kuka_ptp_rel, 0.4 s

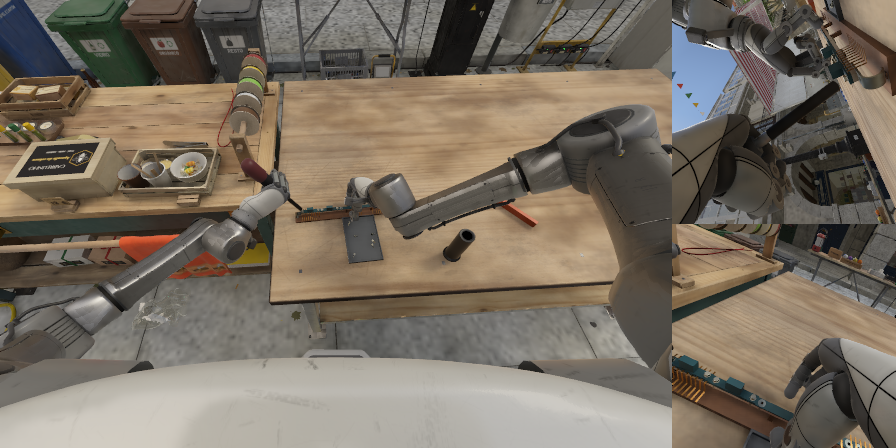R joints 68 41 -111 106 7 -47 127, 586 -40 28, -3 26 -96, 99 11 0, 21, tips 16 25 122, 17 77 123, 7 47 80, -11 44 71. L joints 13 42 -40 93 -131 -23 101, 629 163 130, 100 5 -5, -6 93 -36, 0, tips 23 -68 113, 22 -45 68, 6 -43 69, -10 -41 63. Torso joints 759. Base. Head 0 58. Camera 125 1 683, 53 0 -85, 0 -100 0

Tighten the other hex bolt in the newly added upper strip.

R: GRIP(21.2)
L: PTP_REL {A1 -0.60, A2 -1.85, A3 2.86, A4 3.07, A5 1.49, A6 7.46, A7 -6.63}
L: SET_middle({middle_x -1.1, middle_y 0.1, middle_z 0.8})
